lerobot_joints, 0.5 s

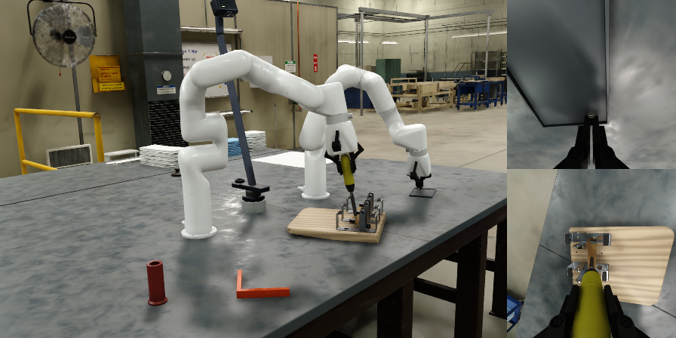R joints -18 4 61 117 -10 52 113, 454 7 232, 18 6 -98, -89 -42 -19, 33. L joints -26 21 -23 133 -12 21 -113, 362 712 31, -6 25 -97, -97 -22 0, 3. Camera 1361 -1286 538, -71 68 -19, 69 72 -4
{"right_j1.pos": -17.6, "right_j2.pos": 4.2, "right_j3.pos": 60.8, "right_j4.pos": 116.6, "right_j5.pos": -10.1, "right_j6.pos": 51.7, "right_j7.pos": 113.1, "right_grip.pos": 37, "left_j1.pos": -25.7, "left_j2.pos": 20.5, "left_j3.pos": -22.9, "left_j4.pos": 132.8, "left_j5.pos": -12.3, "left_j6.pos": 20.5, "left_j7.pos": -112.7, "left_grip.pos": 3}

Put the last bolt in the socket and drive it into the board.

{"right_j1.pos": -16.9, "right_j2.pos": 5.5, "right_j3.pos": 60.6, "right_j4.pos": 116.5, "right_j5.pos": -11.8, "right_j6.pos": 51.3, "right_j7.pos": 114.4, "right_grip.pos": 0, "left_j1.pos": -25.7, "left_j2.pos": 20.6, "left_j3.pos": -22.9, "left_j4.pos": 132.8, "left_j5.pos": -12.3, "left_j6.pos": 20.4, "left_j7.pos": -112.6, "left_grip.pos": 0}
